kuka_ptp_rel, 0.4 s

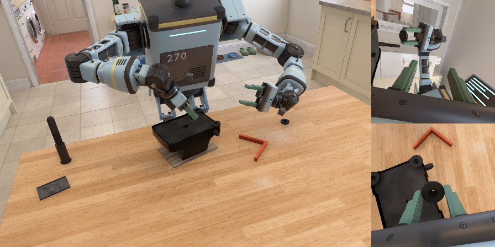R joints 108 45 -92 105 106 -59 -41, 483 -104 990, 0 55 -84, 100 7 5, 39. L joints 69 48 -72 89 7 61 149, 475 121 1020, -1 -94 34, 0 34 94, 56. Torso joints 457. Base. Camera 1404 -366 1550, -82 21 -53, 29 95 -7

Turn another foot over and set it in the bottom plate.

R: PTP_REL {A1 5.63, A2 -1.43, A3 -8.58, A4 -1.56, A5 -9.67, A6 -13.22, A7 0.08}
R: GRIP(29.5)
L: PTP_REL {A1 0.31, A2 0.25, A3 0.14, A4 0.50, A5 0.02, A6 -0.28, A7 0.14}
SET_torso({t1 -1.9})
